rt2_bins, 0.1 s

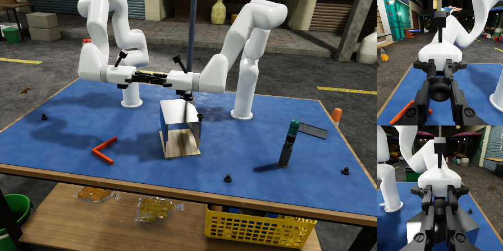R 402 -126 315, 1 100 0, 100 -1 0, 14. L 402 -70 315, 0 -100 0, -100 0 0, 29. Camera 1356 196 705, -84 -11 -53, -15 99 4

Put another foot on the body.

0 129 128 128 128 128 129 153 128 128 128 128 128 128 255
